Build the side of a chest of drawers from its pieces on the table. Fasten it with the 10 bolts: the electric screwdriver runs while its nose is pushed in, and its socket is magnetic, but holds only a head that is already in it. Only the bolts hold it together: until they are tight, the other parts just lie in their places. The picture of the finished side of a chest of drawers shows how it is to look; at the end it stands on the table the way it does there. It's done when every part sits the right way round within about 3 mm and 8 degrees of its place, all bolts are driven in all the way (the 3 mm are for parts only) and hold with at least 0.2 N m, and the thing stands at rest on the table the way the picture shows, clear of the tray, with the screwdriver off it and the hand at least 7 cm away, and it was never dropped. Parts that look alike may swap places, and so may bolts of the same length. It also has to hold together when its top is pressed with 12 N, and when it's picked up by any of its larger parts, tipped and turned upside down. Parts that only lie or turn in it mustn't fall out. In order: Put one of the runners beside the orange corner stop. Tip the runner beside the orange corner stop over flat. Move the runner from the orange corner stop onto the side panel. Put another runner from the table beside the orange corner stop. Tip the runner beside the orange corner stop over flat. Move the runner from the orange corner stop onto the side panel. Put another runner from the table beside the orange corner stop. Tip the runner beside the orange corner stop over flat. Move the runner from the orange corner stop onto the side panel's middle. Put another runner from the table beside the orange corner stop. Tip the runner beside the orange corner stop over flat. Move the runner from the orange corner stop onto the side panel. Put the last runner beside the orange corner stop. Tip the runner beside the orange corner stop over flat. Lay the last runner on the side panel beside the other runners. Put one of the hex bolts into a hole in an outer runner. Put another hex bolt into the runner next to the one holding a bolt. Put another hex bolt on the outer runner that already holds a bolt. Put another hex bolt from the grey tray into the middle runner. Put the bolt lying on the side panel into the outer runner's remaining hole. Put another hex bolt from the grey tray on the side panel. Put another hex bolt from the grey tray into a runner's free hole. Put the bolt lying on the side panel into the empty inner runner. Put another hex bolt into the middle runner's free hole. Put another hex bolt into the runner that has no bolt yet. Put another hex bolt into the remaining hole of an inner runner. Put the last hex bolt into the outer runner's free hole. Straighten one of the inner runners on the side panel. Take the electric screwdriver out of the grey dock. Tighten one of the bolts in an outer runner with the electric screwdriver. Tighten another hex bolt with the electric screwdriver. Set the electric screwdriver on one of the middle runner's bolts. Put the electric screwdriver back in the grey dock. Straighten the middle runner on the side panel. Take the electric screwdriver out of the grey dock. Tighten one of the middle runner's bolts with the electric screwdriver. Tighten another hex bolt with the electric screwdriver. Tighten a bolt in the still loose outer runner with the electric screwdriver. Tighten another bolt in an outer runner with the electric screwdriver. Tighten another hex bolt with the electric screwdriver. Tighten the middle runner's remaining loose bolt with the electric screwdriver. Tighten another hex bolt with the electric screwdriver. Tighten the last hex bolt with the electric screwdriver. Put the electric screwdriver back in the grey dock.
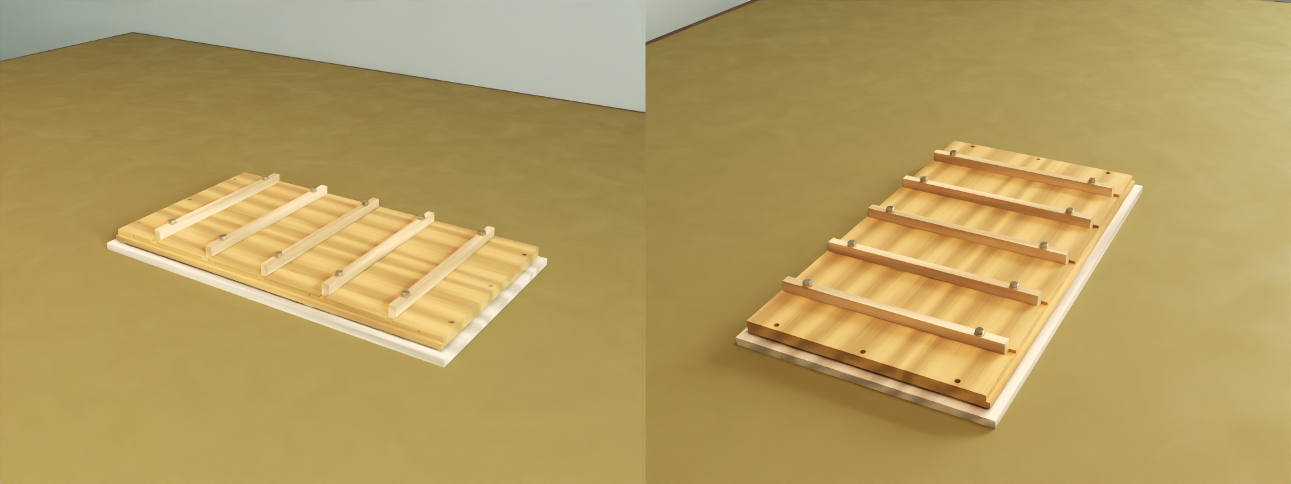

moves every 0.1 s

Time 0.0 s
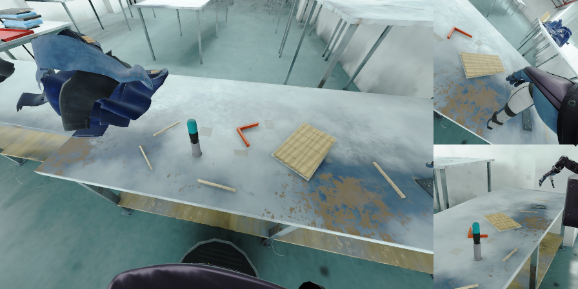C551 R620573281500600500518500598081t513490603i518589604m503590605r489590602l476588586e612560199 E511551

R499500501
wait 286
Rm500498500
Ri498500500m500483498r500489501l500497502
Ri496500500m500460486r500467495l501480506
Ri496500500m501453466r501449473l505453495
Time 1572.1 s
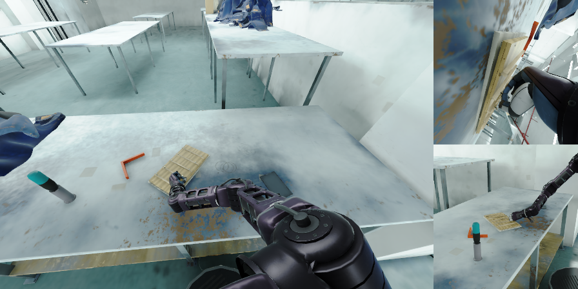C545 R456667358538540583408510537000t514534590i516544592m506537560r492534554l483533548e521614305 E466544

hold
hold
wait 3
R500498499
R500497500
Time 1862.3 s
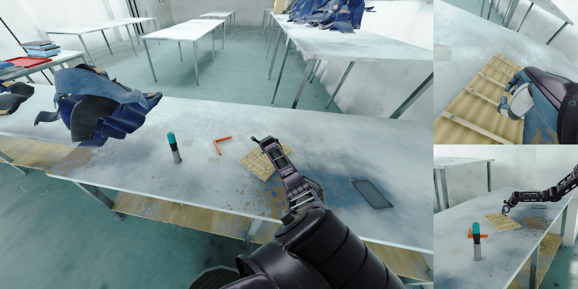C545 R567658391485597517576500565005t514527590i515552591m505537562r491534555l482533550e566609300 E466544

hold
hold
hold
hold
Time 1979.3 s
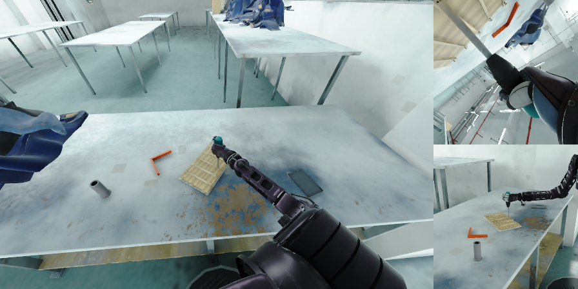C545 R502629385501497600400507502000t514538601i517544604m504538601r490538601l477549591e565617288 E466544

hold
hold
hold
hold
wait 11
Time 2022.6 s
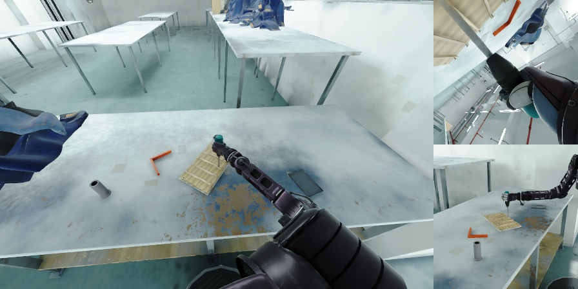C545 R503629387501497600400507502000t514538601i517544604m504538601r490539600l478548590e564617289 E466544

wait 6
Rr500499500
hold
hold
hold
Rl499500500
Rr500499500
hold
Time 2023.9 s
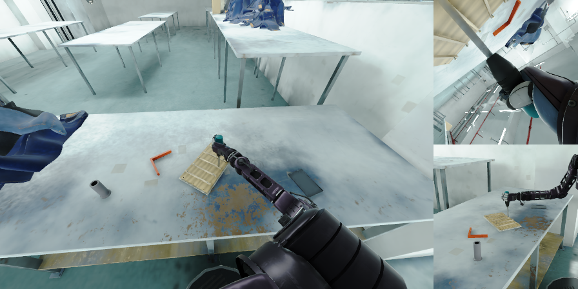C545 R503629387501497600400507502000t514538601i517544604m504538601r490538600l477549590e564617289 E466544

Rl501499500
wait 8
R499499500
hold
R499499500
hold
Rt502519491
hold
hold
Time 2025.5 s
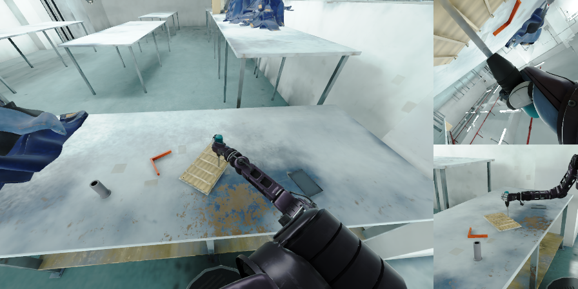C545 R503629388501497600400507502000t514538601i517544604m504538601r490538600l477549591e564617290 E466544

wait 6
Rr501499499
hold
Rr501498499
Rr500499499
Rt503519491
hold
hold
Rr500501501
hold
hold
Rr500499499
hold
hold
hold
Rr500501501
hold
hold
Rr500499500
hold
hold
hold
Rr500498499
hold
hold
Rr500499500
hold
Rr501500500
Rr500501500
Rr500499500
Rr500499499
Rr500498499
hold
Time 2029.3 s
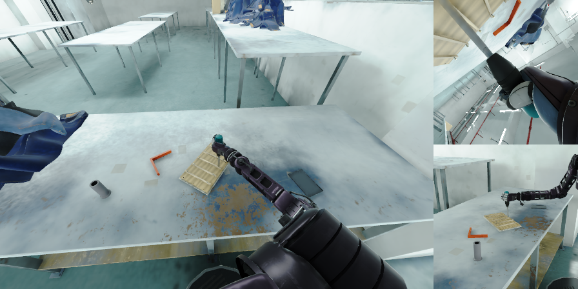C545 R503629388501497600400507502000t514538601i517544604m504538601r490537600l477549591e564617290 E466544

hold
hold
Rr501500500
hold
Rr500499500
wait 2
Rr501500500
hold
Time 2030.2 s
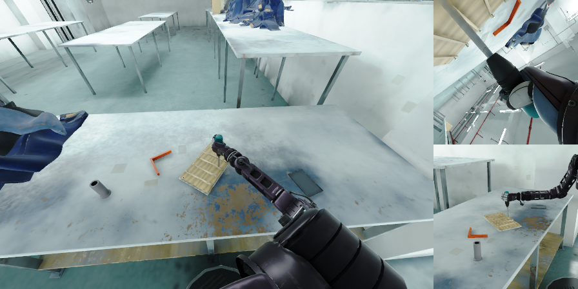C545 R503629388501497600400507502000t514538601i517544604m504538601r490538600l477549591e564617290 E466544

hold
Rr500499499
hold
hold
hold
hold
hold
hold
hold
hold
hold
hold
hold
hold
Rr500501500
hold
hold
hold
hold
hold
hold
hold
hold
hold
hold
Rr500501500
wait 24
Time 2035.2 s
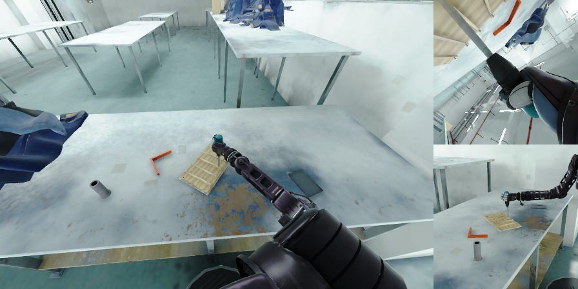C545 R503629388501497600400507502000t514538601i517544604m504538601r491539600l478549591e564617290 E466544

R500499500
hold
R499499500
R499499501t504520490
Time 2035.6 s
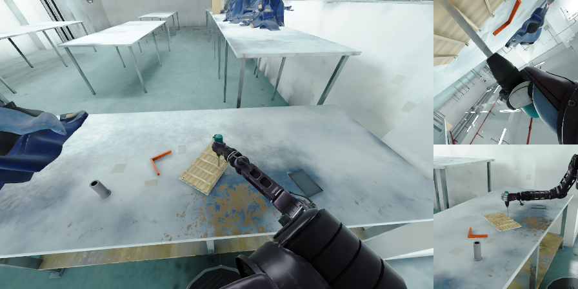C545 R503629388501497600400507502000t514538601i517544604m504538601r491539600l478549591e563617290 E466544

R499499501
R499498501
hold
hold
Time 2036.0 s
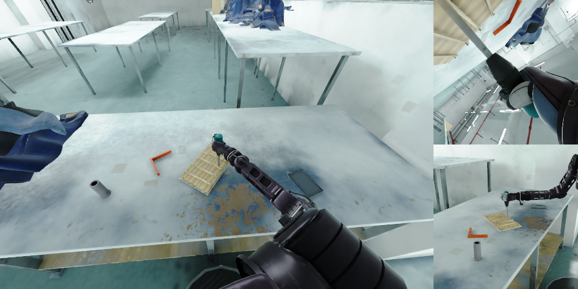C545 R503629389501497600400507502000t514538601i517544604m504538601r491539600l478549591e563617290 E466544

hold
hold
hold
hold
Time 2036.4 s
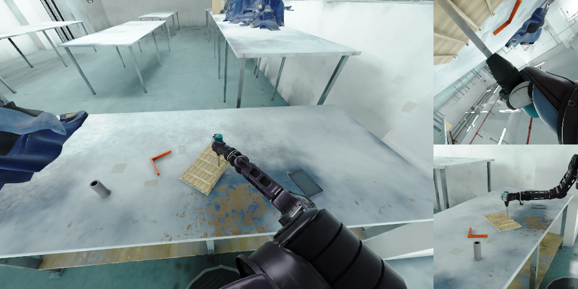C545 R503628388501497600400507501000t514538601i517544604m504538601r491539600l478549591e563617290 E466544

hold
hold
hold
hold
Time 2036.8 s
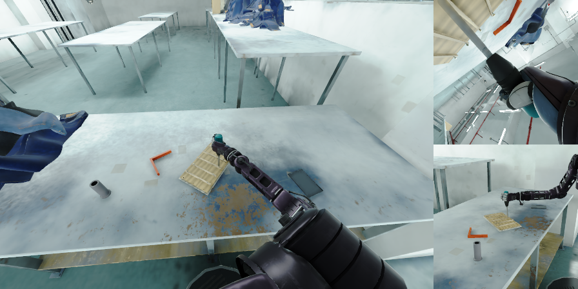C545 R503628388501497600400507502000t514538601i517544604m504538601r491539600l478549591e563617290 E466544

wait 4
Rl499500500
hold
hold
Rl500499500
Rl501499500
hold
Rt503519490
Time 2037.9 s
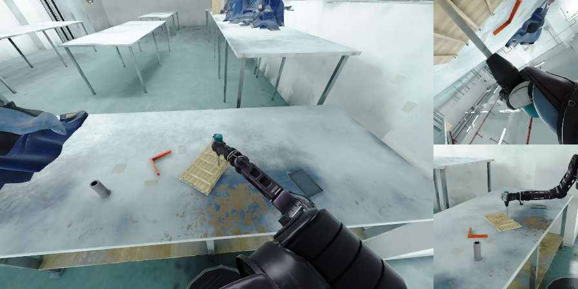C545 R503628388501497600400507502000t514538601i517544604m504538601r491539600l477549591e563617290 E466544

hold
hold
Rt503519491
Ri499480489
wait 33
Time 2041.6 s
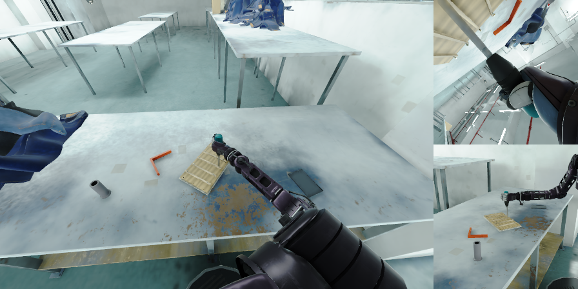C545 R503628388501497600400507502000t514538601i517544604m504538601r491539600l478549591e563617290 E466544

hold
hold
hold
hold
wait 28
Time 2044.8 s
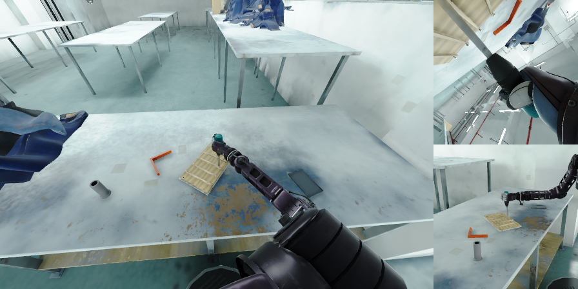C545 R503628388501497600400507502000t514538601i517544604m504538601r491539600l478549591e563617290 E466544

hold
hold
hold
Rt504519491
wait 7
R500498499
R500495499
R500493499
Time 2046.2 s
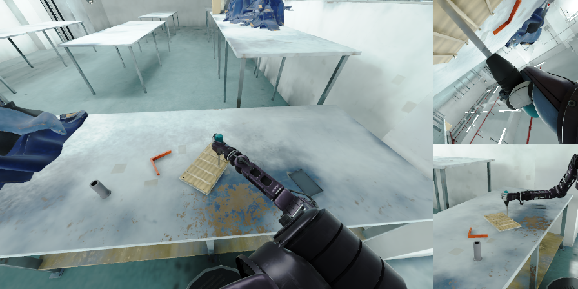C545 R503627388501497600400508502000t515538601i517544604m504538601r491539600l478549591e564616291 E466544

R499488499
R499483500
R499482500
R499484499
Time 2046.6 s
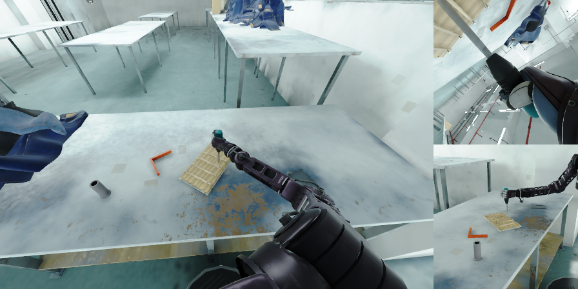C545 R502622389501497600400507502000t515538601i517544604m504538601r491539600l478549591e570609296 E466544

R499489499
hold
hold
hold
hold
Rt503519490
hold
hold
Rt503519491
Rt503518491
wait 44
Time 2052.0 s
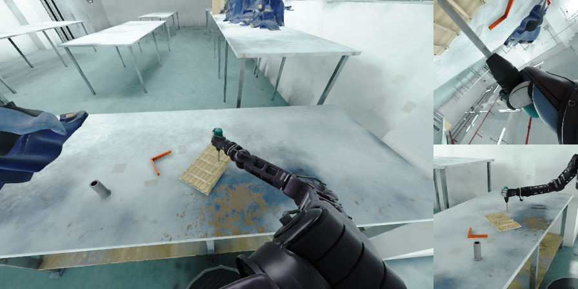C545 R502620389501497600400508502000t514538601i517544604m504538601r491539600l478549591e571606298 E466544

B501503500
B502510500
B504521500
B506532500
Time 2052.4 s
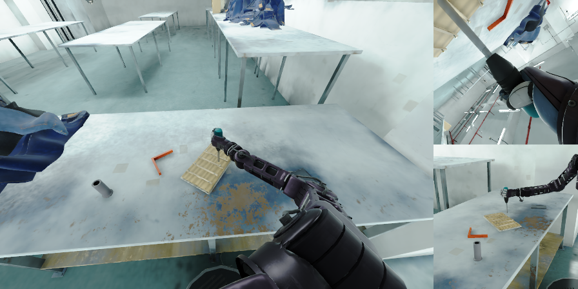C545 R502620388501497600400507501000t514538601i517544604m504538601r491539600l478549591e570606297 E466544

B509542499
B511550499
B512556499
B512561500
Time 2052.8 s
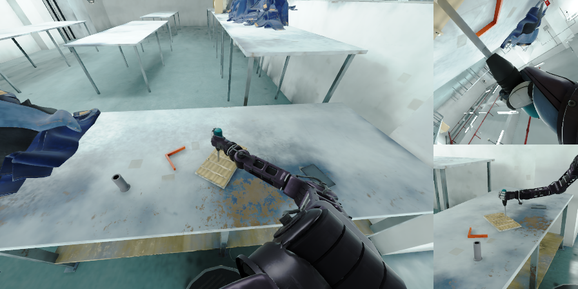C545 R502620388501497600400508501000t514538601i517544604m504538601r491539600l478549591e571606298 E466544

B513564500
B513564499
B513562499
B512558499
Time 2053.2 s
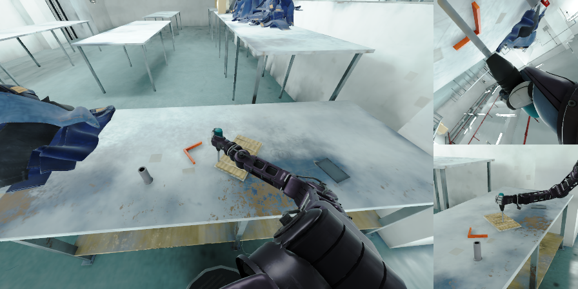C545 R503620389501497600400508502000t514538601i517544604m504538601r491539600l478549591e572606298 E466544

B511554499
B510545500
B508537500
B505527500
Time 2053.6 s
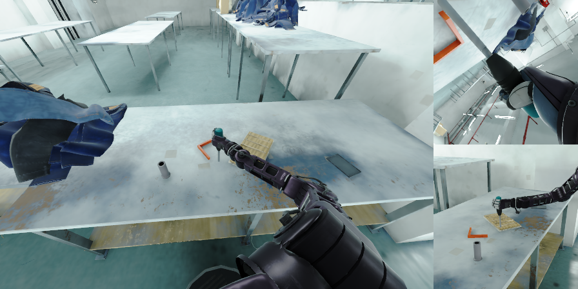C545 R503620389501497600400508502000t514538601i517544604m504538601r491539600l478549591e571606298 E466544

B503516500
hold
hold
hold
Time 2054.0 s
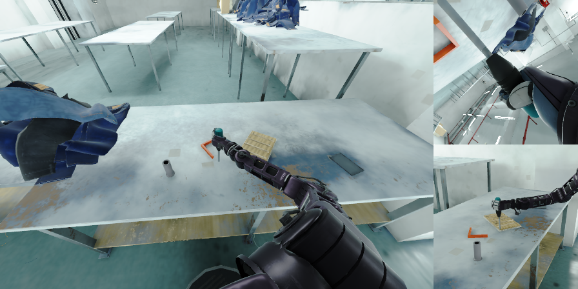C545 R503620389501497600400508502000t514538601i517544604m504538601r491539600l478549591e572606298 E466544

hold
hold
hold
Ri499480488
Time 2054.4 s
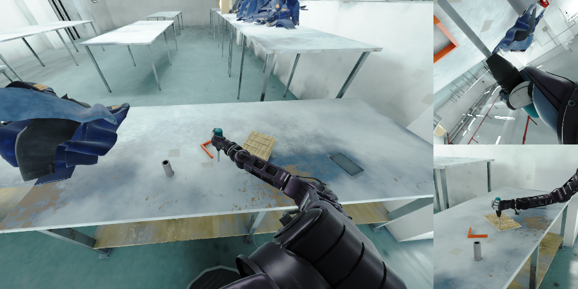C545 R502620389501497600400508501000t514538601i517544604m504538601r491539600l478549591e572606298 E466544

hold
hold
Ri499480489
hold
R500497499
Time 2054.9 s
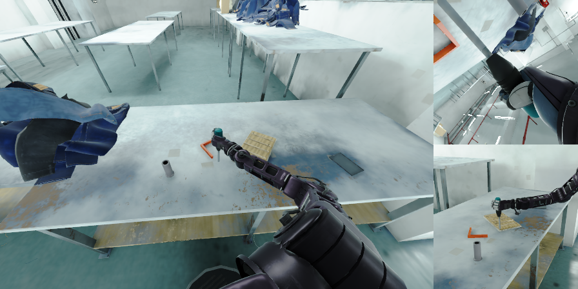C545 R502620389501497600400508501000t514538601i517544604m504538601r491539600l478549591e571606298 E466544

R500491503500497500500
R501484508501493500500
R501479511502490500500
R500476512503488500500
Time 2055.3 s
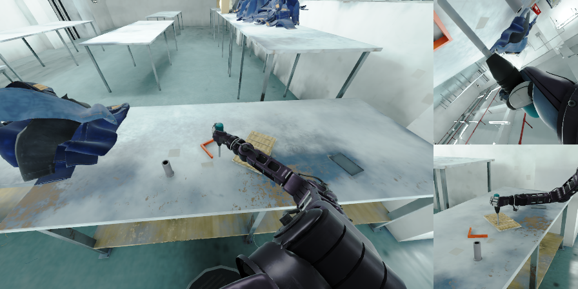C545 R502613392491494599401508491000t514538601i517544604m504538601r491539600l478549591e571606299 E466544

R495475510503488500500
R489477507502489500500
R480482502501492501500
R471488497501494501500
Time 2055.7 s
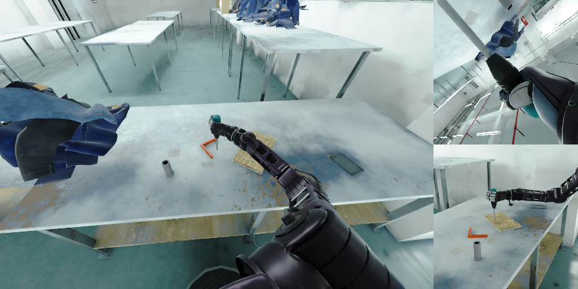C545 R496605395477491597403507477000t514538601i517544604m504538601r491539600l478549591e566606302 E466544

R463494492
R457498488
R454499486
R454499485
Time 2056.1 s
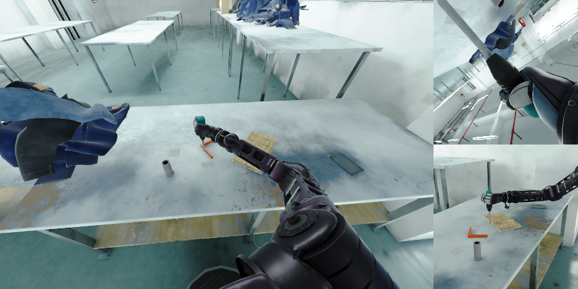C545 R481605391475490596403507476000t514538601i517544604m504538601r491539600l478549591e562603309 E466544

R454498486
R455498486
R454499486
R454500485
